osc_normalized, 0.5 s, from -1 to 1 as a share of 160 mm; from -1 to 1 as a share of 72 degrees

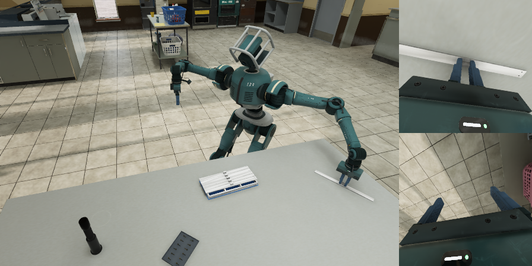R 390 -336 261, 1 0 -100, 64 77 0, 110. L 121 735 19, 0 0 -100, -2 -100 0, 17. Base. Camera 1345 799 999, -59 -57 -57, -70 72 0

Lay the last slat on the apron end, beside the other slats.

[0.000, 0.000, 0.000, 0.000, 0.000, 0.000, -1.00, 0.002, -0.006, 0.148, 0.000, -0.001, -0.007, 1.00, 0.000, 0.000, 0.000]
